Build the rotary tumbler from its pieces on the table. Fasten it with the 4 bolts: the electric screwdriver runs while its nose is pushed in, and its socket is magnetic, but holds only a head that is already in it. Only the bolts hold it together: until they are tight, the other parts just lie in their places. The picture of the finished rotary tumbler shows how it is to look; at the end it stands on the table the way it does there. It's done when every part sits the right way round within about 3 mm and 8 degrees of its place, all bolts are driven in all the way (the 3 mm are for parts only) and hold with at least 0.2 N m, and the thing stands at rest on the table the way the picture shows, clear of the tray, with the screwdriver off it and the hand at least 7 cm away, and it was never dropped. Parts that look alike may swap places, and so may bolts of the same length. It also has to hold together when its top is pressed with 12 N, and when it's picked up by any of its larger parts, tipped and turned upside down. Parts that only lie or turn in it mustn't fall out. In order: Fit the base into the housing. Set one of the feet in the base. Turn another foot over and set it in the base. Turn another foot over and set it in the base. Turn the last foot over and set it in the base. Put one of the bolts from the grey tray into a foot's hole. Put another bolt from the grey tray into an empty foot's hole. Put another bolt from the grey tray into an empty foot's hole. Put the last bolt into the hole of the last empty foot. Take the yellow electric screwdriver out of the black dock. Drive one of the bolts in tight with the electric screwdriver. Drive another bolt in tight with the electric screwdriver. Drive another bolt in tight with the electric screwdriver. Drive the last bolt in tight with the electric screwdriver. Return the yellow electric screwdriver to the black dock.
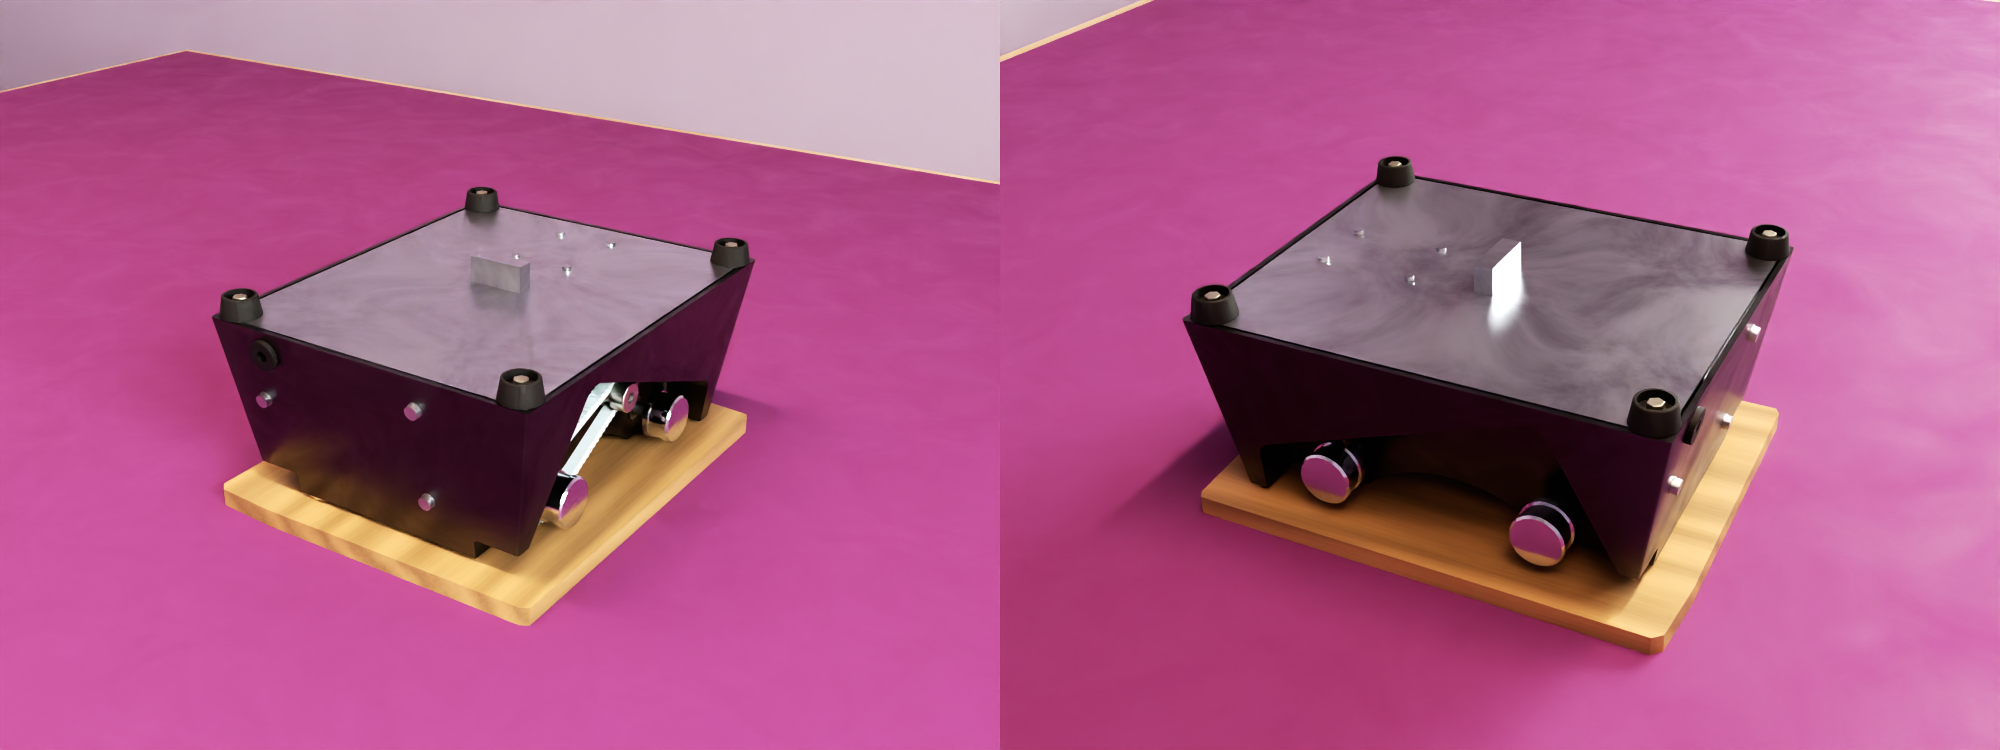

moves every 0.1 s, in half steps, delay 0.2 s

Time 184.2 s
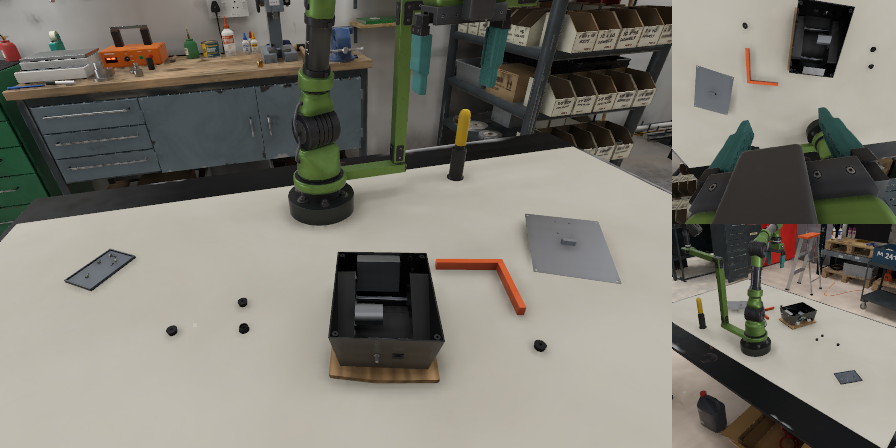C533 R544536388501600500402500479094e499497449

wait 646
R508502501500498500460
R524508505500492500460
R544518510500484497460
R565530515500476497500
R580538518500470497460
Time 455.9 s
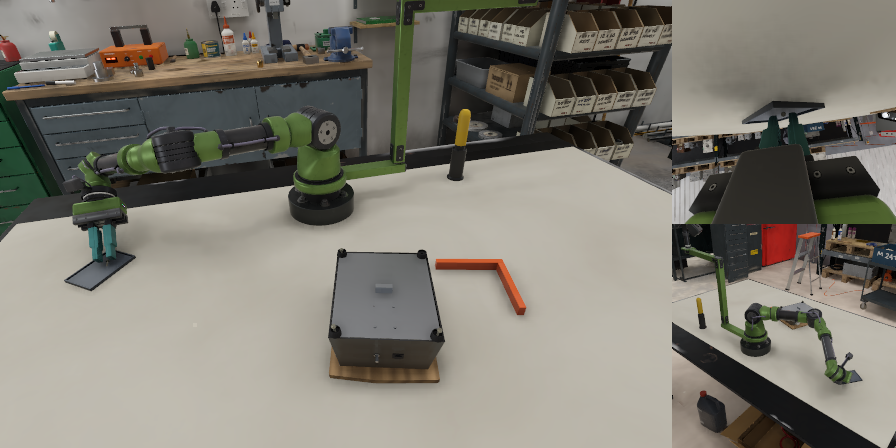C533 R374623409523561424596501530015e427566417

R501502502500500500500
hold
hold
hold
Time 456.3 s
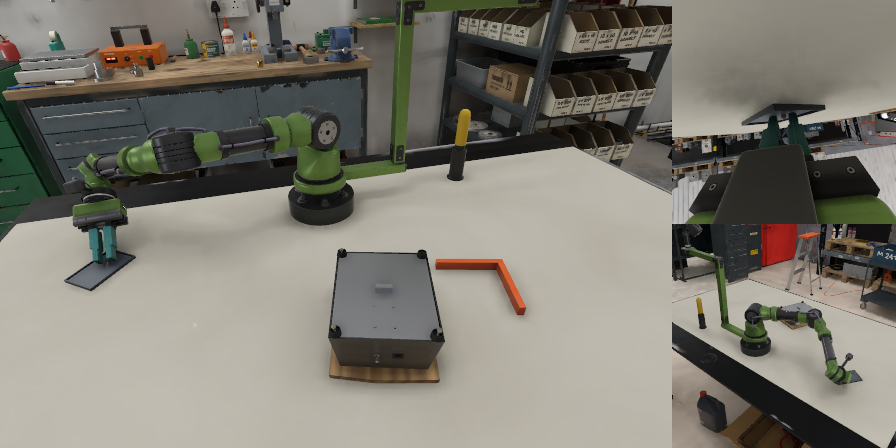C533 R374623409524560424595501530015e426567417

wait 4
R500500500
R502498499
hold
R502500499
R502502499
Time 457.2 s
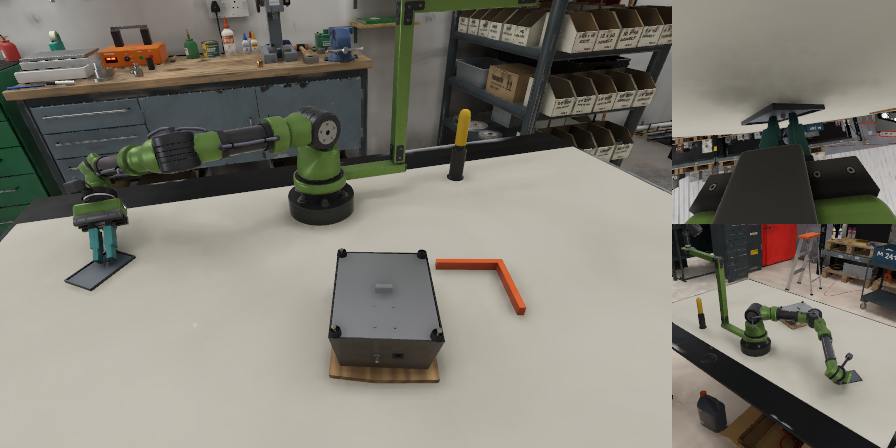C533 R374623408524561424595501530015e427566417

hold
R500502500
hold
R500502500
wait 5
R500502500500500500485
hold
hold
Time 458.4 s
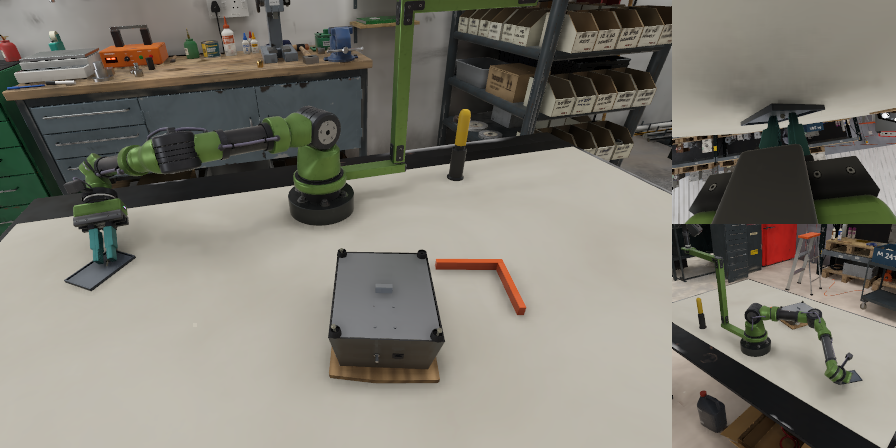C533 R374623408524560424595501530015e427567417

hold
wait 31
R502492499
R503474500500498500500
R510450497501494502500
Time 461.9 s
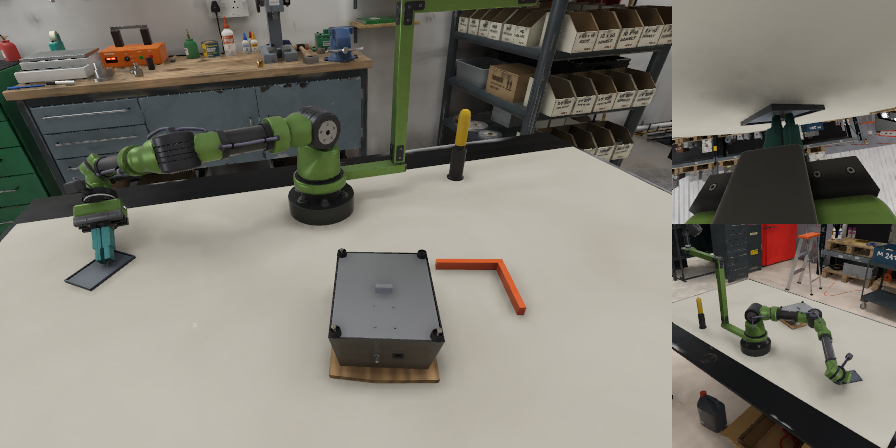C533 R374623408524560424595500530006e427566417

R528432494503486500500
R546424492504480502500
R556422492504474502500
R563430489506468501500
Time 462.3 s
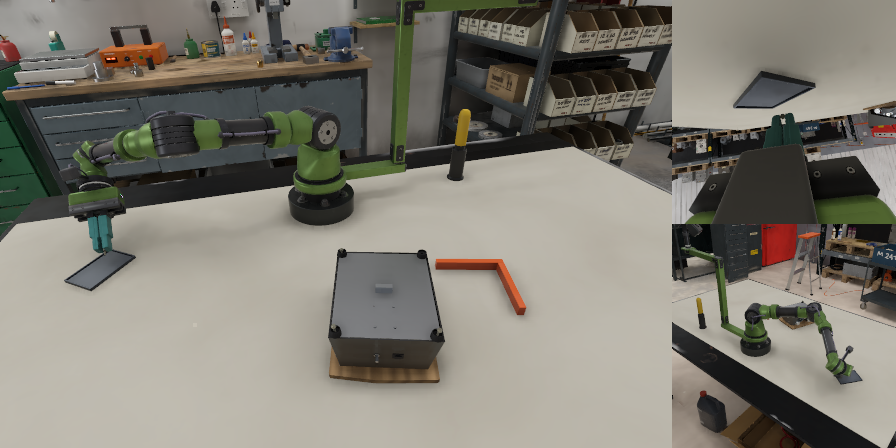C533 R377614408527561426594501535006e429556416

R568446485507464503500
R568464485508462504500
R565474485506462505500
R565480485505462504500
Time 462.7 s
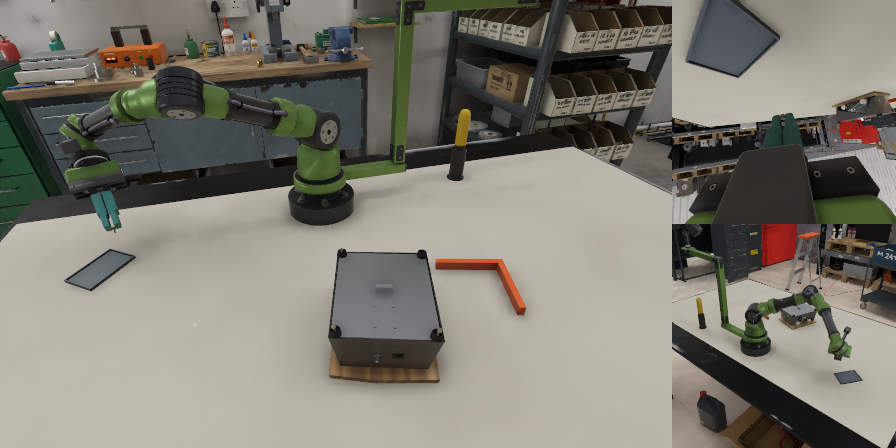C533 R391599405541565436584501554006e437538416

R564484486505462504500
R562488487506464505500e543474484
R561490485505464506500
R559492487504462505500
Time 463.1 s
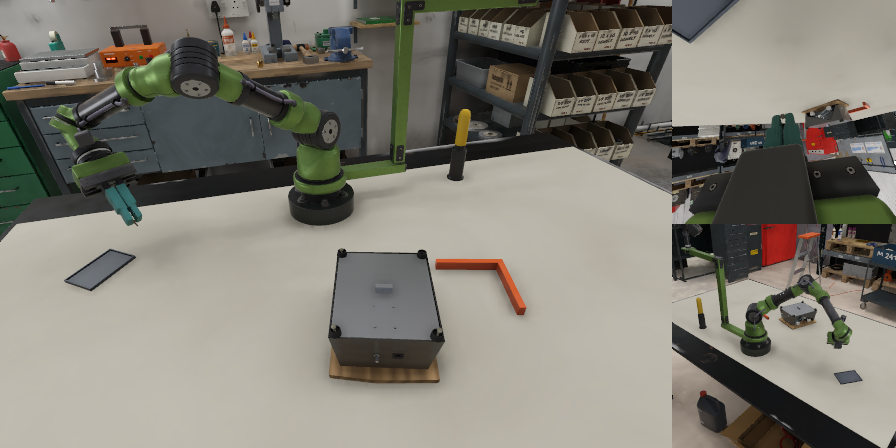C533 R405594402554569452565501576006e446529414

R558494488504464505500
R558498488503464508500
R558498488503464508500
R557498486502464506500
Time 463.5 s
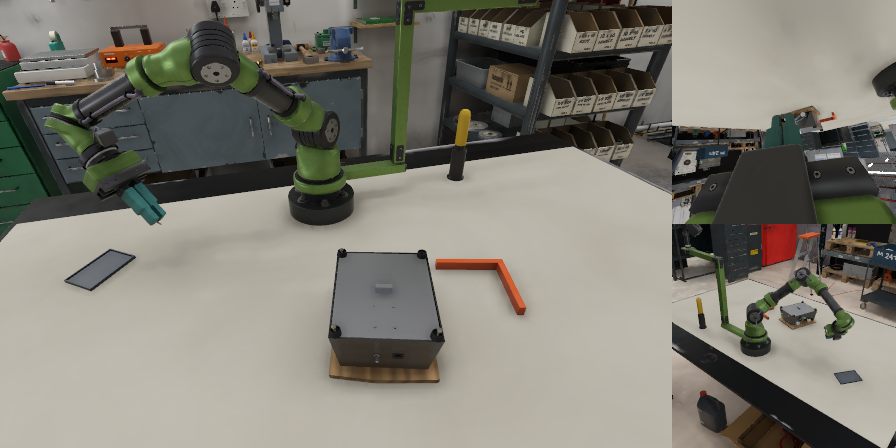C533 R418593399561573470542501591006e456524411

R554496486502464506500e550486491
R554496486500464507500
R552498487500464507500
R552498487500464507500
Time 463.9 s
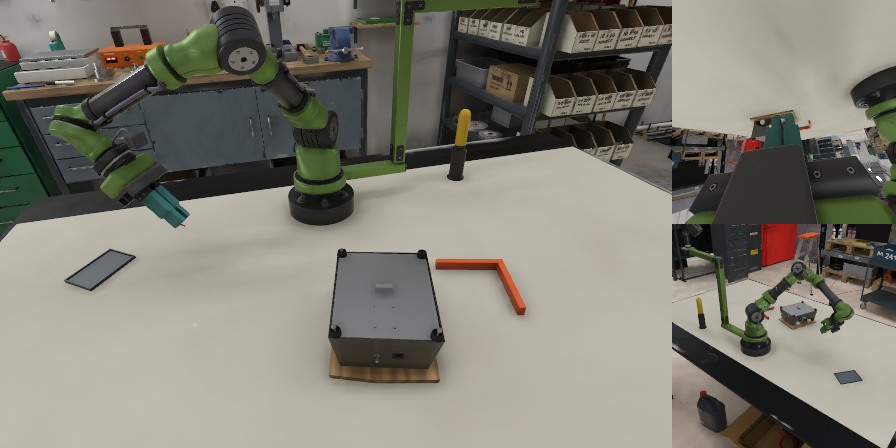C533 R431592396562577489516501599006e467520409

R554498486500464507500
R554498486500464507500
R552498487497464507500
R551496488497464507500
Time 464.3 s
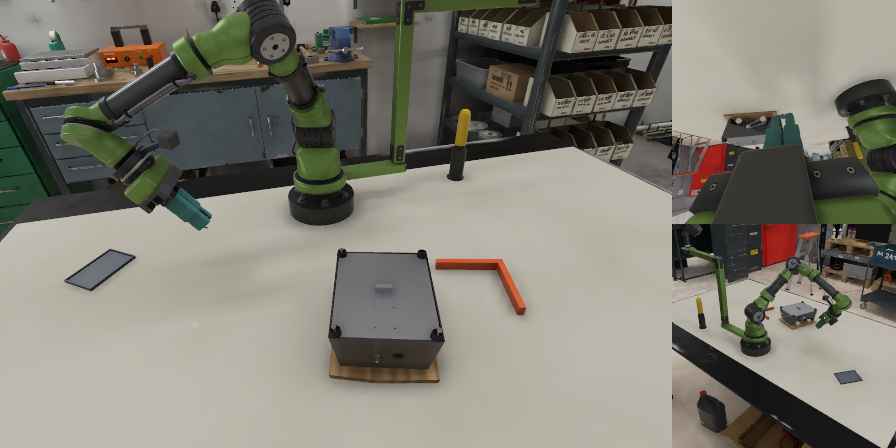C533 R443592393558581506488501599006e479516409

R547498490497464507500e546490509
R546500489497466507500
R547502490497466507500
R549500492496464505500
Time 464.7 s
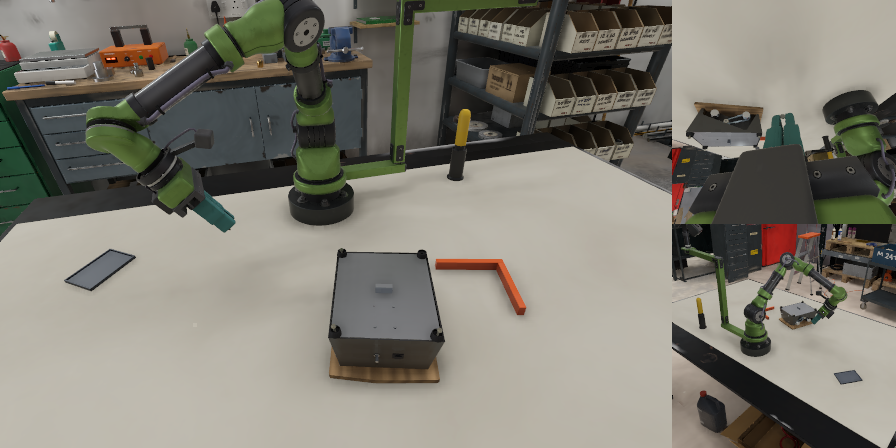C533 R454591390550584520461502592006e489513412

R549500492496464505500
R547500493495464506500
R547500493494464505500
R546500492494466505500
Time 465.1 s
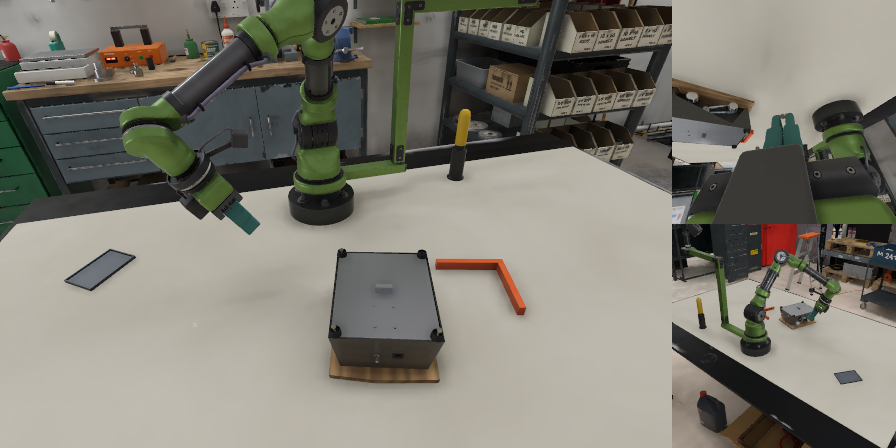C533 R464591388539587530438501578006e497510416

R545500494495466504500
R545500494495464504500
R544500493492464503500
R543498494492464503500
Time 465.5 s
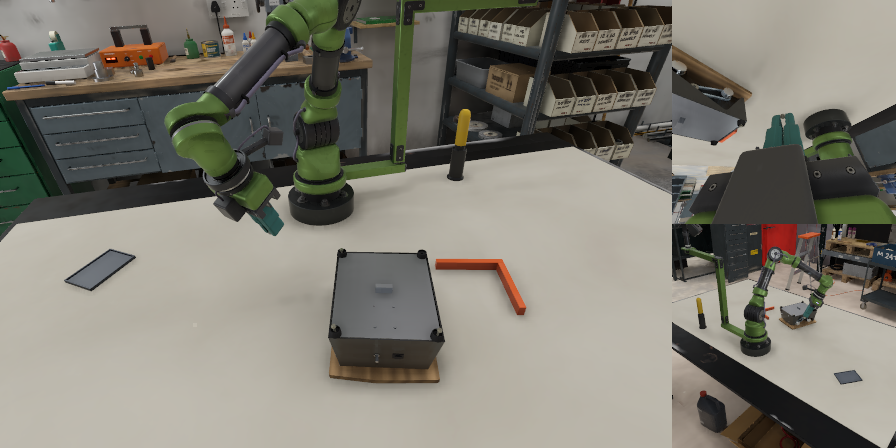C533 R475591386527590534419502559006e503507422

R544498496492464503500e522492526
R545500497494464502500
R542500497494466502500
R541500495493466500500
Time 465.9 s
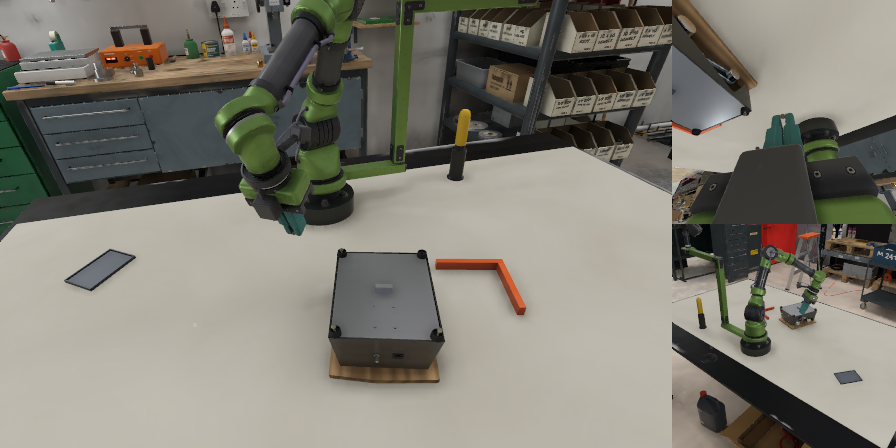C533 R485591385514593535406502534006e508505428

R541500495493464500500
R542500497493464500500
R542500497492464499500
R542500497492464499500
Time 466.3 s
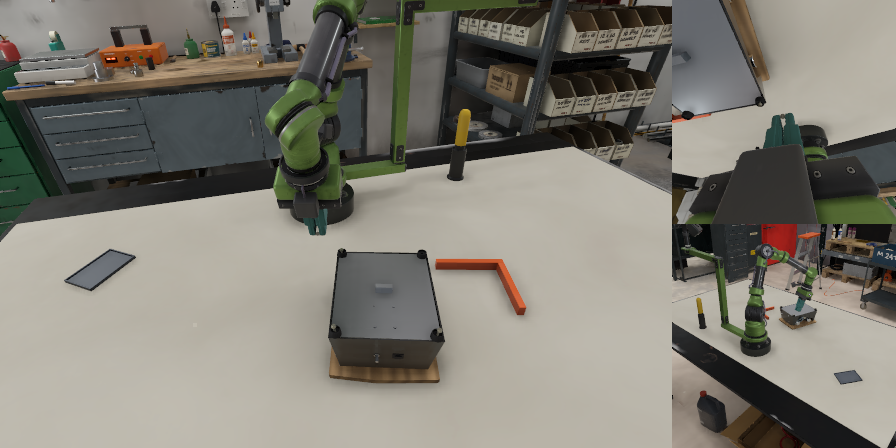C533 R494591384504594533400502507006e510503433

R544500496492466499500
R545502497492466499500
R545500497493464497500
R545500497493464497500
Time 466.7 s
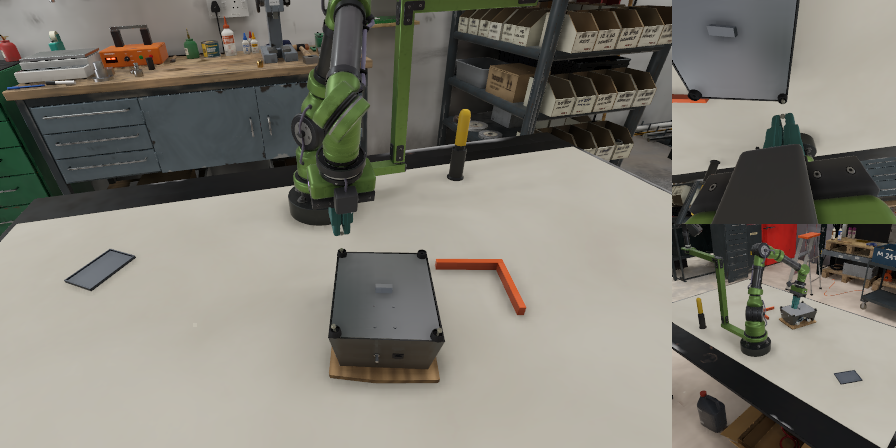C533 R504591383496596527402502480006e510502437

R546500496492464496500
R546500496494464495500
R545498494494466495500
R547500493494466495500
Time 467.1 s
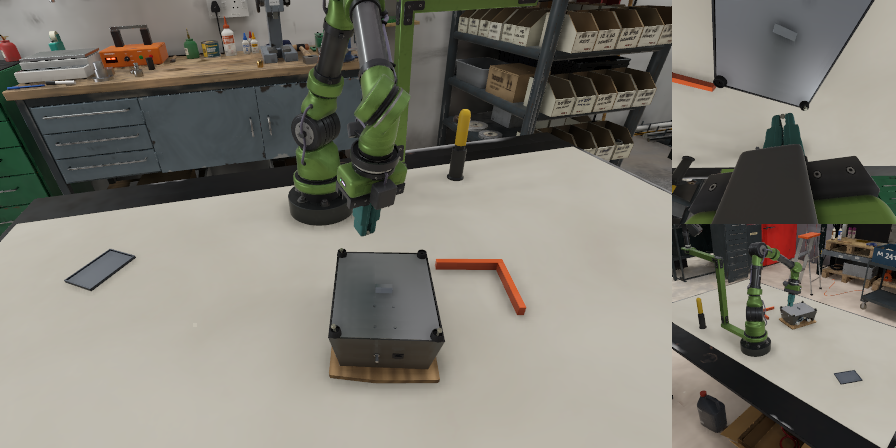C533 R514591383492598520411502454006e511501441

R550502494494464495500
R553502491494464495500
R557500491495464494500
R559504489495466494500e526510496
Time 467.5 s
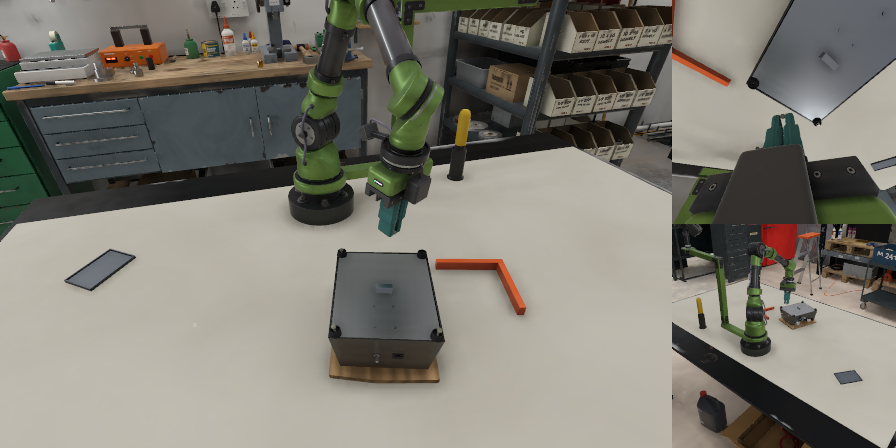C533 R524591381491599513427502431006e512501442

R561514488496470495500
R550524491496478495500
R528530494498488497500
R509528499
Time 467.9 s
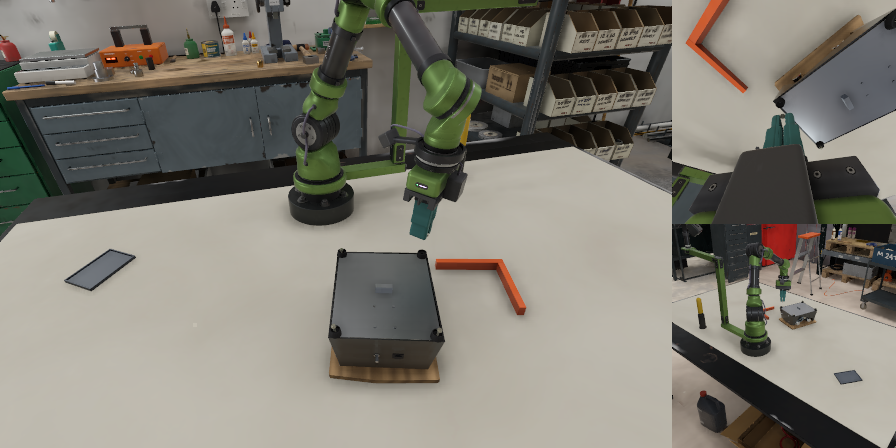C533 R537593379492599507447502415006e517503441

hold
R500504500
hold
hold
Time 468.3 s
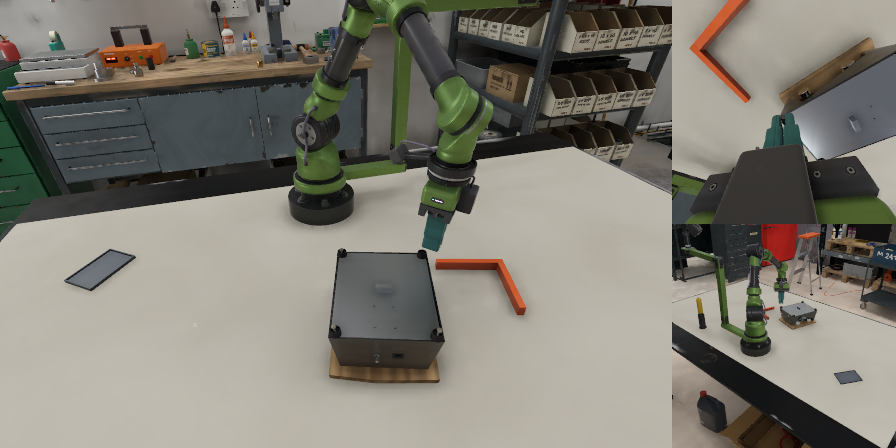C533 R541598378493600506452502412006e520504439

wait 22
R498500501
R494500502
R490500503500498500500
R490502503
R491502504
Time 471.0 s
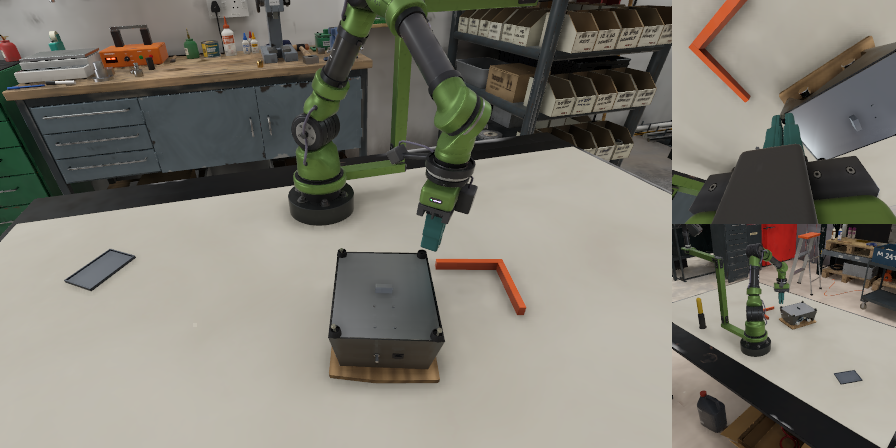C533 R540598379493600506452502412006e520504439

R492502506
R492502506
R492504503
R492504503
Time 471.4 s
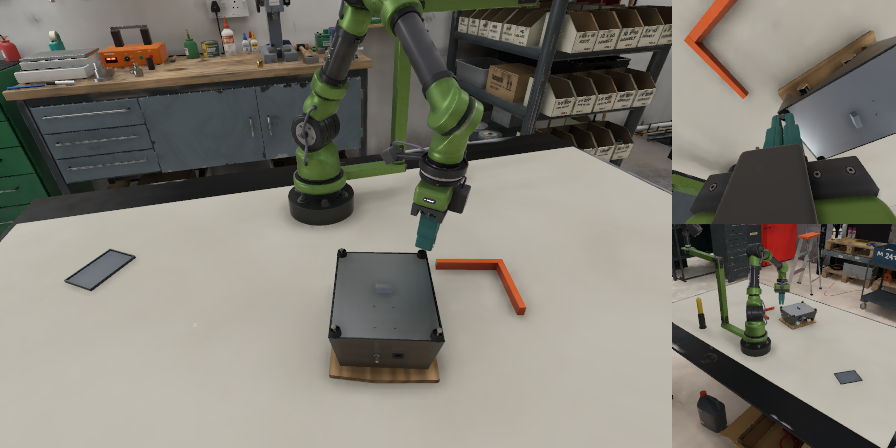C533 R538598380493600506453502412006e518504440

R491504504
R494504502
R498506501
R500508500
